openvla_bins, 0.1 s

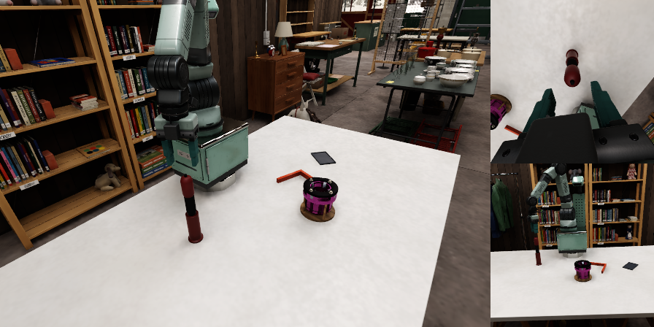R -166 -9 712, 3 87 49, -99 -3 12, 56. Camera 628, -3 -87 -50

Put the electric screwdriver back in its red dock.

done
